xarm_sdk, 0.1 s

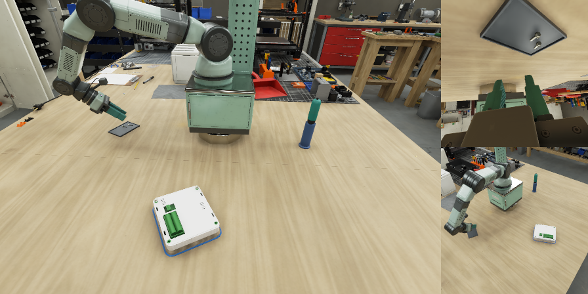R 21 -420 83, -23 69 -69, -93 -36 -6, 32. Camera 887 24 534, -82 -2 -57, -4 100 2
arm.set_servo_cartesian([20.7, -420.2, 83.2, -175.2, 46.2, -65.2])
arm.set_gripper_position(292)

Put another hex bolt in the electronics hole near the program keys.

arm.set_servo_cartesian([-16.3, -424.4, 67.1, -174.7, 52.4, -76.5])
